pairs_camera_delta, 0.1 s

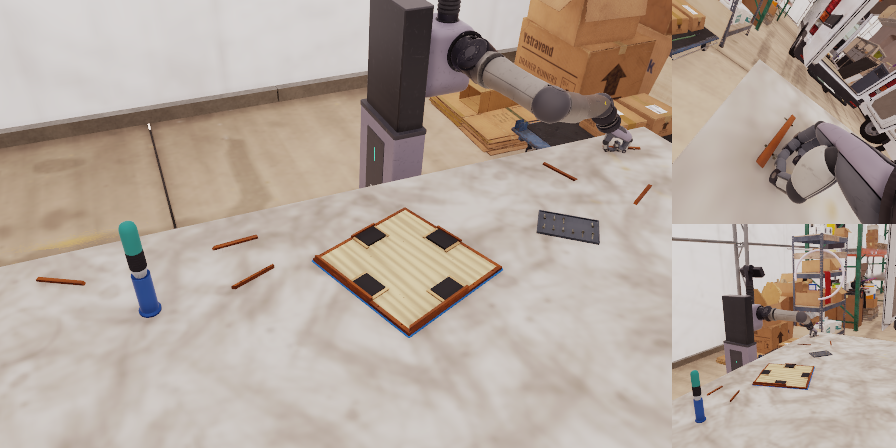R 836 -216 1774, 0 71 71, 100 0 0, 0, tips 14 34 90, 16 43 92, 6 37 56, -8 35 50. Base. Camera 914, 0 -79 -61

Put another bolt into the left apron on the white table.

position x=-1 y=-2 z=+4 rotation rx=+0.1 ry=-0.2 rz=+0.0 thumb thumb_x=+1 thumb_y=+3 thumb_z=-2 index index_x=+1 index_y=-4 index_z=-2 middle middle_x=+0 middle_y=+0 middle_z=+0 ring ring_x=+0 ring_y=+0 ring_z=+0 | base forward=+0 left=+0 turn_left=+0.0
